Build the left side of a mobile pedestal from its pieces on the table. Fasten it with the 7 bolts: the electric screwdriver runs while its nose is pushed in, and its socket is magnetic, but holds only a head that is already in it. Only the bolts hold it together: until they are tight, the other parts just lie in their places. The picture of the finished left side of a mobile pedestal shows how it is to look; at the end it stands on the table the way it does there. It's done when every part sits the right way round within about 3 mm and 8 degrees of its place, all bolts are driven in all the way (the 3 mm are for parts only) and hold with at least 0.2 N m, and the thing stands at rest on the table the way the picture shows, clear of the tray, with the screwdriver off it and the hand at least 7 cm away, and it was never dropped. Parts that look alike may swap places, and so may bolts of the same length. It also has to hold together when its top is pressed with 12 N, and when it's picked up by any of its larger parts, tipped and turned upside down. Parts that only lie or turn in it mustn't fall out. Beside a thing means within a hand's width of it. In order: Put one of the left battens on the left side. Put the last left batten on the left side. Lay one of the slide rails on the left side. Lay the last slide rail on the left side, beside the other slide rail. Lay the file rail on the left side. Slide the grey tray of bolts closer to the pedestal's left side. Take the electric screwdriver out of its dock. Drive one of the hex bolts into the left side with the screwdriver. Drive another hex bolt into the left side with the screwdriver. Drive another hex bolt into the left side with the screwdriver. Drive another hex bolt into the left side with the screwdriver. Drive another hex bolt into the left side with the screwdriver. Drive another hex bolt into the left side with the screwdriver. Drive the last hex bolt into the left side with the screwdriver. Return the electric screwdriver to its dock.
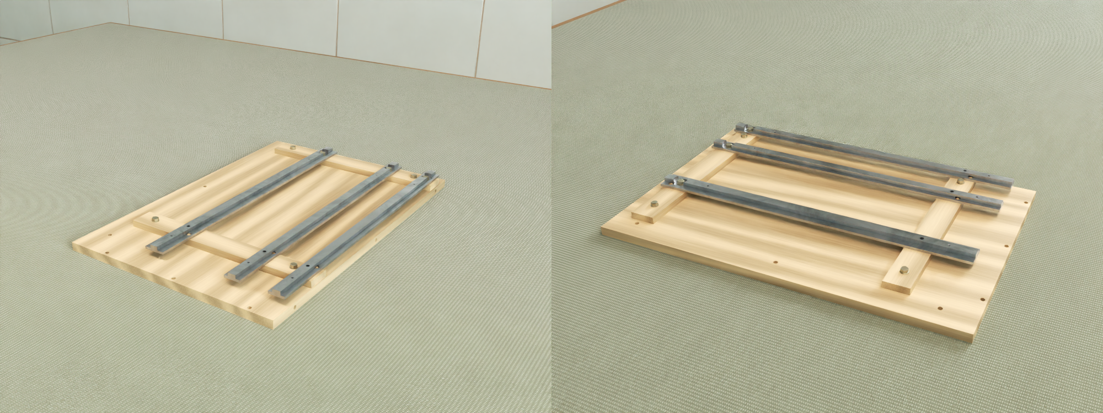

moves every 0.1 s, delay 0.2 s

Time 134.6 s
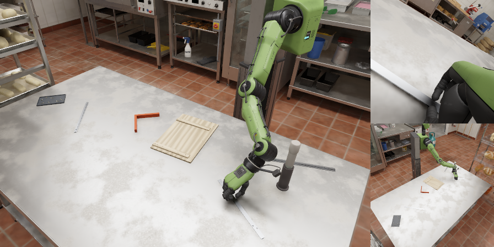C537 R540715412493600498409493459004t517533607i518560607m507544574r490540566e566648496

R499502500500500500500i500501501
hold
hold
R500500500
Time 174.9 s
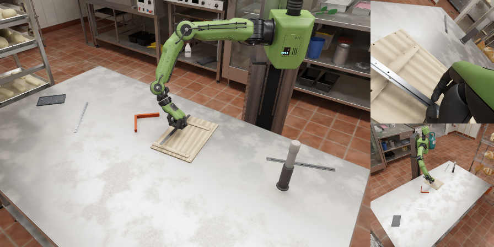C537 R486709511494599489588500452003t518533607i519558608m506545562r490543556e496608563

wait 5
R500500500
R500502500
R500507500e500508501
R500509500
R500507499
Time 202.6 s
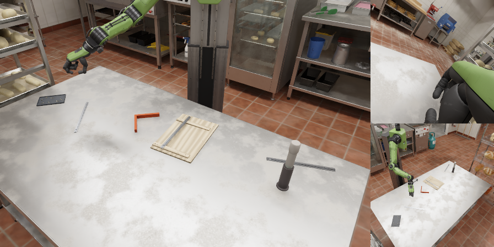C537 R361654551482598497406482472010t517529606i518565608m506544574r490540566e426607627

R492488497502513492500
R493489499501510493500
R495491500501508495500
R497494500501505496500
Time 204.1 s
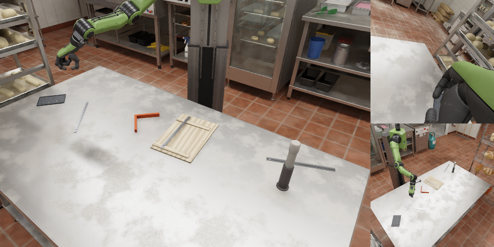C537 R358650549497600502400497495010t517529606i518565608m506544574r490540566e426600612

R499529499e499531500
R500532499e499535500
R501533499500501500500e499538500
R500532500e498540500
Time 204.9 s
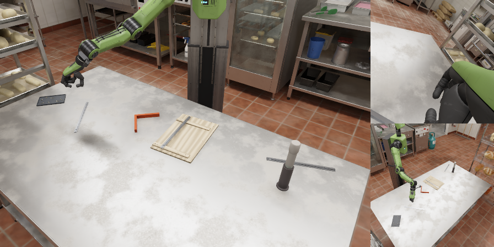C537 R358675550498600501400498495010t517529606i518565608m506544574r490540566e426622612

R500502499e497515499
hold
hold
hold
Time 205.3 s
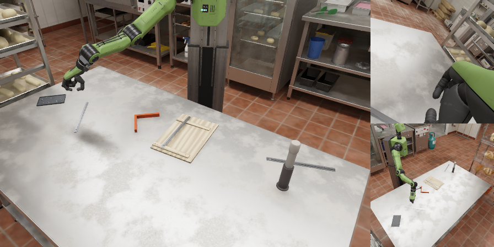C537 R358677549497600502400497496010t517529606i518565608m506544574r490540566e426628612

hold
hold
R500503500
R500508500e500508500
R501515500e500517500
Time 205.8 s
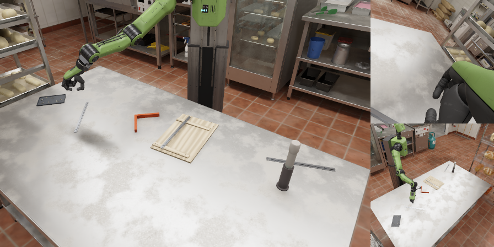C537 R358677549497600502400497496010t517529606i518565608m506544574r490540566e426628612

R500522500e500524500
R500527499e500528500
R500531499e500532500
R500534500e500536500
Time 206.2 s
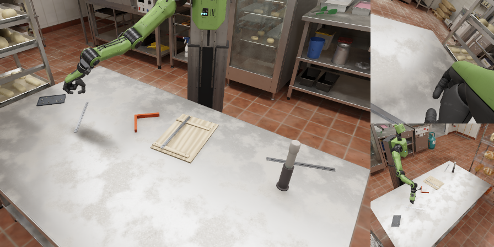C537 R358685550497600502400497496010t517529606i518565608m506544574r490540566e426636612

R500533500e499538500
R500531499e498540500
R500526499e498538499
R499521499e497534499
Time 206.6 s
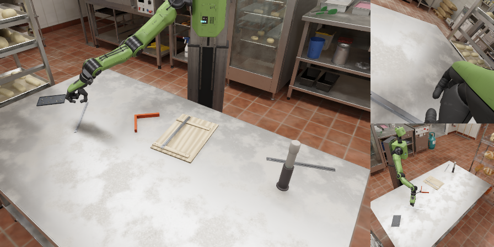C537 R358698550498600501400498495010t517529606i518565608m506544574r490540566e426647612

R499513499e497528499
Re497518499
R500500499
hold
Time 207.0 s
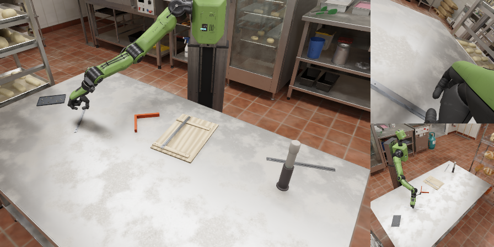C537 R358706550497600501400497496010t517529606i518565608m506544574r490540566e426656612

hold
hold
hold
hold
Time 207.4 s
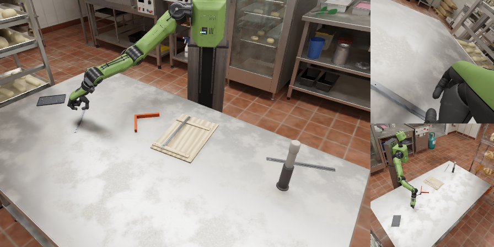C537 R358706549497600502400497496010t517529606i518565608m506544574r490540566e426657612

hold
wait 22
R500503500
R500508499499499500500
R500514499499499499500
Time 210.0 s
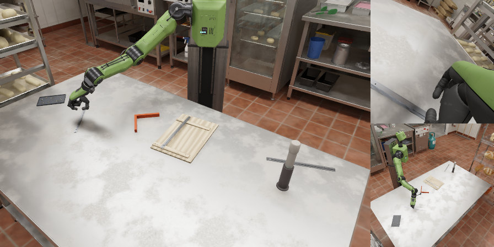C537 R358706549497600502400497496010t517529606i518565608m506544574r490540566e426657612

R500519499499499499500
R500518499499499499500
R500514500
R500511501499500500500
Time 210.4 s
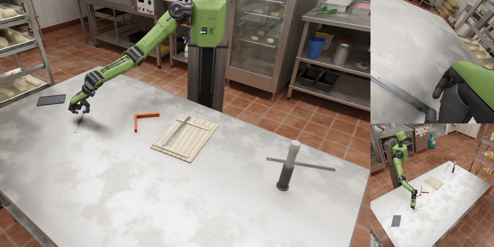C537 R358713549499600500400499494010t517529606i518565608m506544574r490540566e427658611

R501510500499500500500
R501507500
hold
Rt501500501
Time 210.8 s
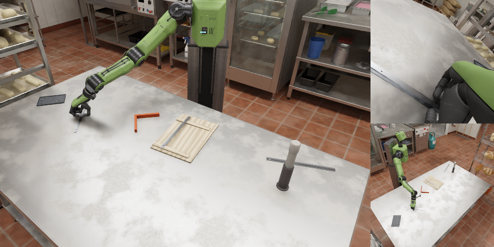C537 R358717549499600499400499494010t517529606i518565607m506544574r490540566e427658610

hold
Ri500500501
Rt501502501i500498501
R500504500t501505501i501496501
Ri501496500
Ri500495500
Rt500502500i500496500
Rt501500500i500499500
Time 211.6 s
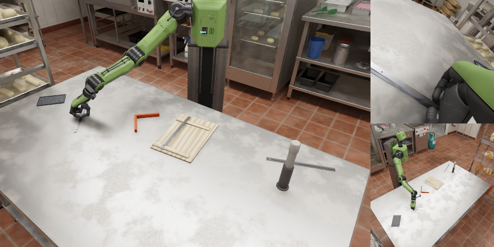C537 R358717549499600498400499494005t517532606i518561607m506544574r490540566e428658610

Rt501499499i500499499
Rt501502498i501497498m500500497r500500497
Rt501504498i501496498
Rm500500497r500500497
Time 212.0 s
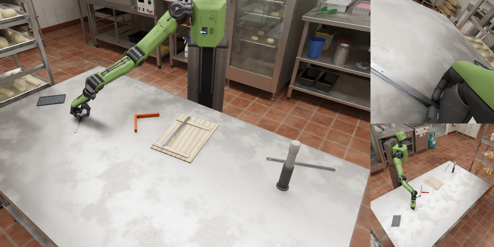C537 R357717549499600498400499494004t517533605i518559606m506544573r490540565e427658610

Rt500505498i500494498m500500497r500500497
Rm500500497
Ri501494498m500500497r500500497
R500500501m500500497r500501497
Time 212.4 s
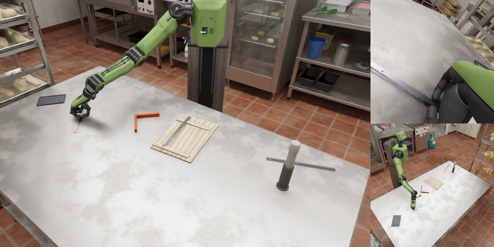C537 R358717549499600498400499494003t517533606i518559607m506544569r490541561e428658610

R500494501m500500497e501492501
R500486501m500500497r500501497e501482500
R501476500m500500497r500501498e501474500
R502470500m500501498r500501498e500471500
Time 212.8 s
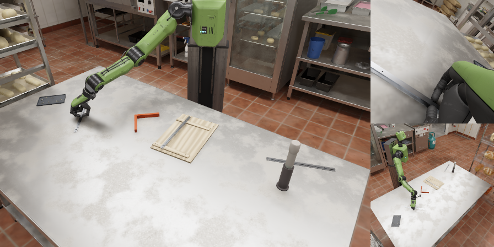C537 R357714549499600499400499494003t517533606i519559607m506544565r490542558e428655610

R501467500m500501498r500501499e500467500
R500465500m500501499e501463500
R500464500e501458500
R501464501499499500500e502455500
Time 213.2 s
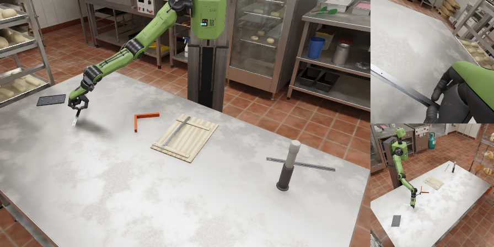C537 R358701549499600500400499494003t517533606i519559607m506545563r490543556e427644610

R501466502e503453500
R501470502e504453501
R501474502e504455501
R502480502e505459501
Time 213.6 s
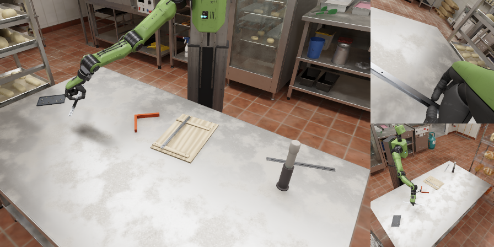C537 R357687549499600501400499495003t517533606i519559607m506545563r490543556e426633610

R502487502e505466501
R502494502e505475501
Re503483501
hold
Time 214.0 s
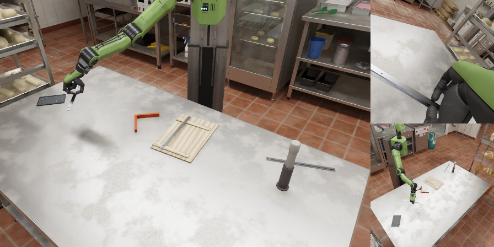C537 R357681549499600500400499494003t517533606i519559607m506545563r490543556e427624610

hold
hold
hold
hold
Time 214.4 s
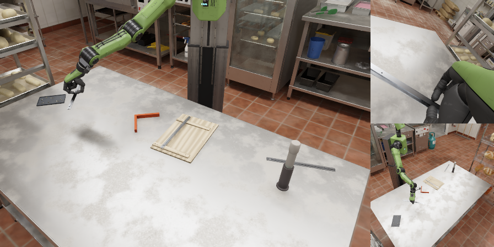C537 R358682549499600499400499494003t517533606i519559607m506545563r490543556e428622610

hold
R502498498 B500500506
R507498492499498500500 B500500516
R515498483499496499500 B500500530
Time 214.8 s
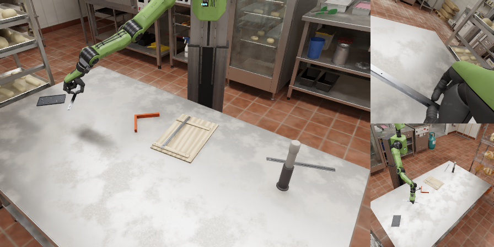C537 R358681548499600499400499493003t517533606i519559607m506545563r490543556e428622610

R522498476499494498500 B500500543
R525497473498493498500 B500500554
R526497475498493498500 B500500563
R524497480499494498500 B500500570
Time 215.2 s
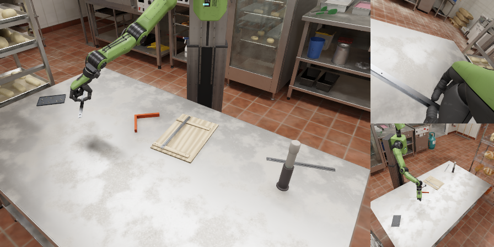C537 R380681521502600497403501474003t517533606i519559607m506545563r490543556e438623595

R521497483499495498500t501506497i501493497 B500500576
R517498488499496498500 B500500578
R513499492499497499500 B500500579
R508499496t500506497 B500500578
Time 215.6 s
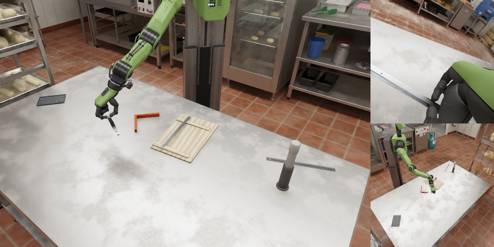C537 R423680487506600497415504448003t518533606i518559608m506545563r490543556e457623574

R502499500 B500500575
R496499502 B500500569
R488500504500502501500 B500500560
R481500505500504501500 B500500551
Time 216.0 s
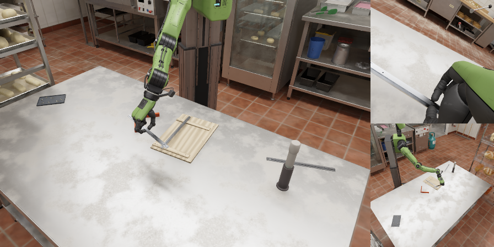C537 R464680467507600498429504429003t518533607i518558608m506545563r490543556e478623560

R475500506500505502500 B500500540
R471501507500506502500 B500500527
R465501507500507503500 B500500514
R464501507500507503500
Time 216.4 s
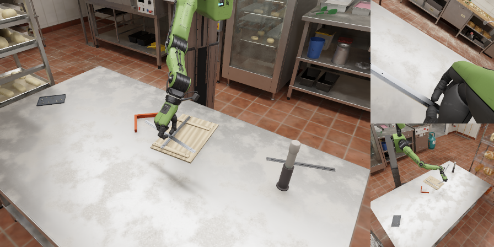C537 R478680462504600498433502426003t518533607i518558608m506545563r490543556e486623555

R467501507500506503500
R477501506501505502500
R487500503500503501500
hold
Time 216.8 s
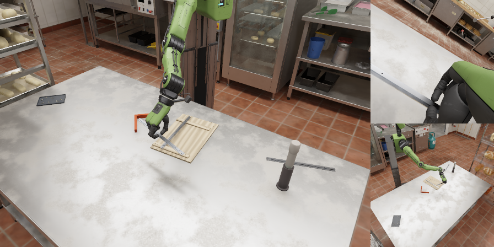C537 R467681464501600499427499431003t518533607i518558608m506545563r490543556e482622556

hold
hold
hold
hold
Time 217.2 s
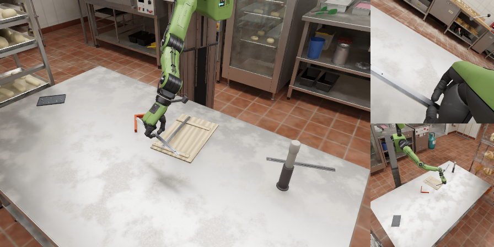C537 R465681464500600498427499432003t518533607i518558608m506545563r490543556e481622556

hold
hold
hold
hold
hold
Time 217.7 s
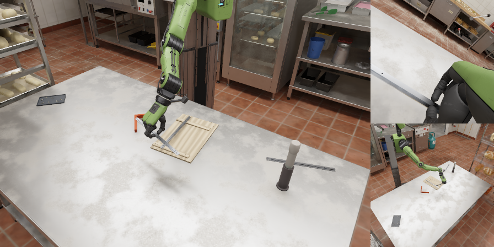C537 R465681464500600498427499432003t518533607i518558608m506545563r490543556e481622556

hold
R500499501
R500500503500502500500
R499501506500503500500
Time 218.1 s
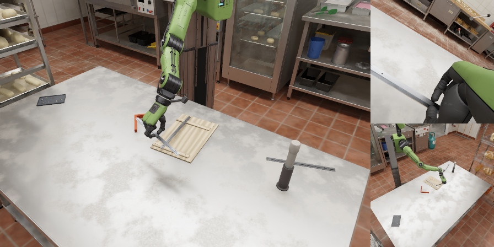C537 R465681464500600498427499432003t518533607i518558608m506545563r490543556e481622556

R498502507500504500500
R498502508500505500500
R498502510500506499500
R498503512500507499500
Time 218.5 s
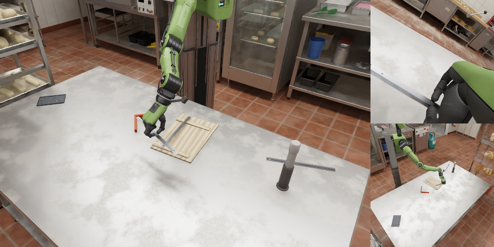C537 R465682467500600498423499436003t518533607i518558608m506545563r490543556e480624558

R498503515500509499500
R498504519500511499500
R498504522499513500500t500506497
R499505524499514500500
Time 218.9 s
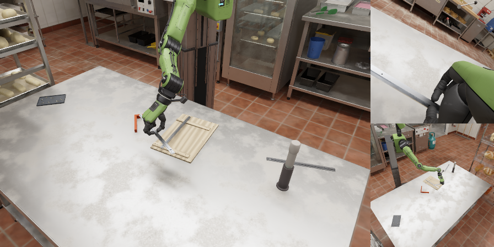C537 R464684473501600498415500447003t518533607i518558608m506545563r490543556e477627562

R499505524500515499500
R500506524500515499500
R501506524500515500500
R502507525500515500500
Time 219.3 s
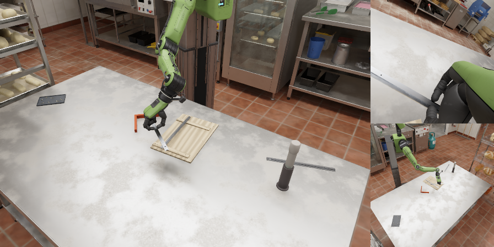C537 R463686483501600496406500466003t517533607i518558608m506545563r490543556e474630567

R504507524500516500500
R505508524500516499500
R506509523500515500500
R506509522500515500500
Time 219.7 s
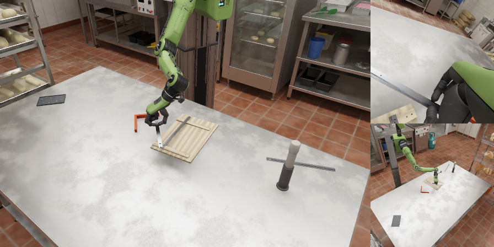C537 R465689493501600496401500488003t517533607i518558608m506545563r490543556e473633571

R506510521500516500500
R508510521500516500500
R510510521500515500500
R511510519500515500500
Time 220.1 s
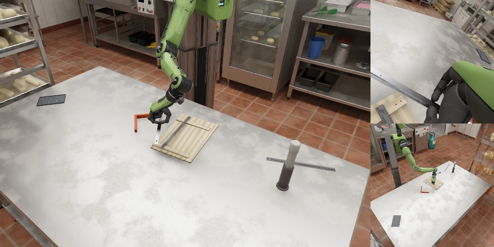C537 R467694502499600495401500511003t517533607i518558608m506545563r490543556e475636573

R513510518500515500500
R513509517500514500500
R512509515500512500500
R509509513500510501500
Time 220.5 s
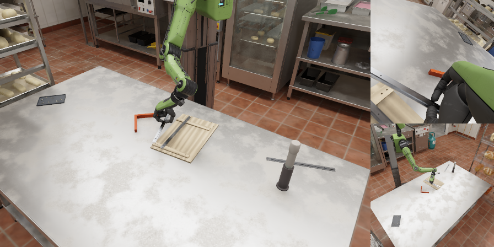C537 R472698510498600495405500532003t517533607i518558608m506545563r490543556e479639575

R507508511500508501500
R505508509500507501500
R504507506500505500500
R504507504500504500500
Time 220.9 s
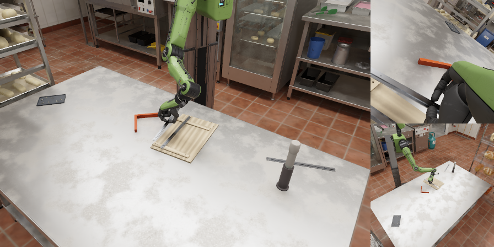C537 R475702515496600495410499543003t517533607i518558608m506545563r490543556e482641576

R502508503500503500500
R501508503500502500500
hold
hold
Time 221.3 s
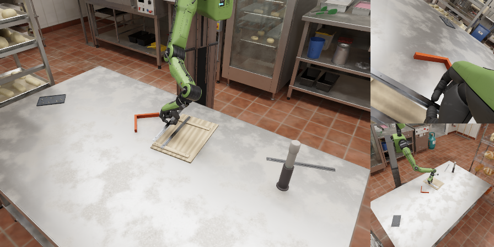C537 R476705516496600495412499548003t517533607i518558608m506545563r490543556e483642576

R500500500499500500500
hold
hold
hold
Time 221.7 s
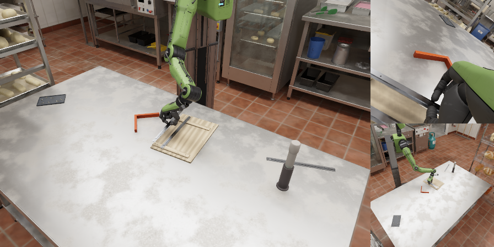C537 R476706516496600494412499548003t517533607i518558608m506545563r490543556e483642576

hold
R501499500
hold
hold
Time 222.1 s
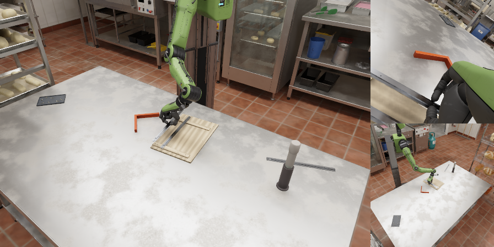C537 R476705516496600494412499548003t517533607i518558608m506545563r490543556e483642576

R500499500
R500498500
R500496500499500501500
R500495500498501501500
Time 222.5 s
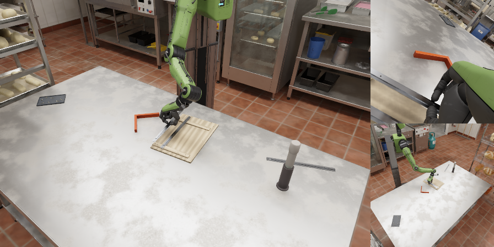C537 R476705516496600494412499548003t517533607i518558608m506545563r490543556e483642576

R500494499498501501500
R500494500498500501500
R500494501498500501500
R500494501498500501500
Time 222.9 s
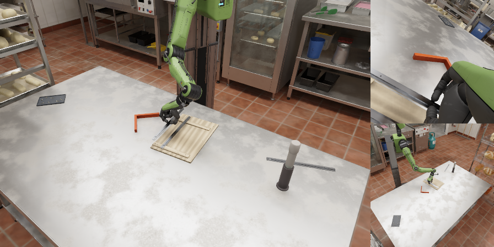C537 R476703516495599491412500548003t517533607i518558608m506545563r490543556e482642577

R500493500498500501500
R501493500497500501500
R501494500
R501495501498500501500
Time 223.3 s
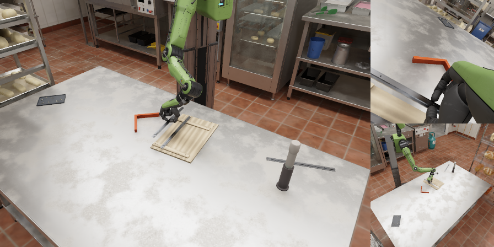C537 R476700516494599488413500548003t517533607i518558608m506545563r490543556e480642579

R500495500
R500495500498500501500
R501496500
hold
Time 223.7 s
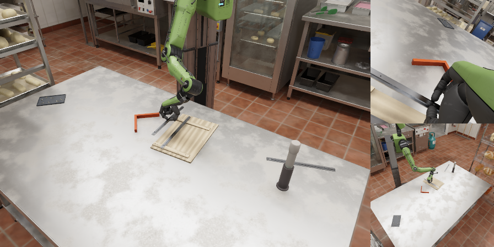C537 R476698516493599485413501549003t517533607i518558608m506545563r490543556e479642579

R500499500500500500500
hold
hold
hold
hold
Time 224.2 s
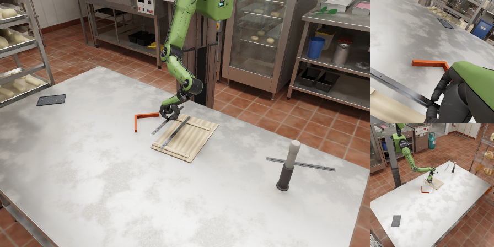C537 R476698516493599485413501549003t517533607i518558608m506545563r490543556e479642580

hold
hold
R501503501
R501510501e500511500
R500519500e500521500
